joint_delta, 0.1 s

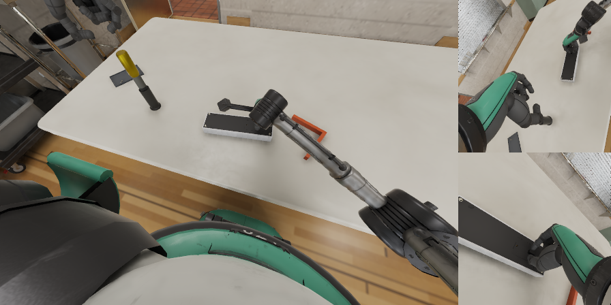R joints 48 13 -62 106 7 -91 60, 479 54 48, 4 0 -100, 100 8 4, 4, tips 15 33 125, 16 60 125, 7 44 66, -10 42 59, -21 40 54. L joints 114 99 -80 108 -66 82 153, 405 410 316, 0 0 -100, -76 65 0, 16, tips 17 -25 106, 17 -68 108, 6 -43 74, -10 -41 66, -21 -40 59. Torso joints 214. Base. Head 19 54. Camera 134 24 483, 42 19 -89, 32 -95 -5

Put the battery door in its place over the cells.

R503500500502502497500501t500500500i500500500m500500500r500500500l500500500 Lt500500500i500500500m500500500l500500500
